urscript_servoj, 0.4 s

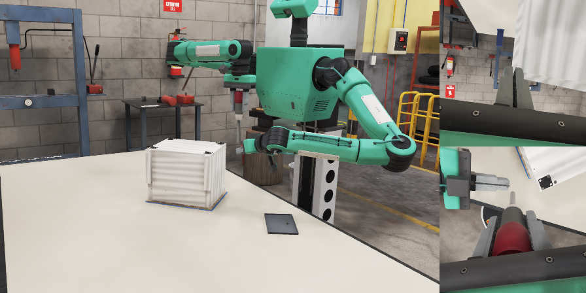R joints 99 9 -86 107 -80 92 78, 433 78 347, 0 1 -100, 35 -94 -1, 36. L joints 25 54 -45 120 110 -48 115, 442 103 191, -1 -92 -38, 100 -3 6, 2. Torso joints 669. Base. Camera 1371 1210 559, -58 -78 -24, -80 60 2
servoj([1.7360, 0.1591, -1.4973, 1.8649, -1.3896, 1.6122, 1.3586]) # right
rq_move(171) # right
servoj([0.4424, 0.9430, -0.7772, 2.0917, 1.9133, -0.8396, 2.0137]) # left
rq_move(251) # left
set_torso([0.669])
set_base([0.000, 0.000, 0.0000])

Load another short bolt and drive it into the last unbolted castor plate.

servoj([1.7355, 0.1569, -1.4973, 1.8624, -1.3903, 1.6118, 1.3568]) # right
rq_move(193) # right
servoj([0.4318, 0.9210, -0.7781, 2.0936, 1.9374, -0.8148, 2.0592]) # left
rq_move(255) # left
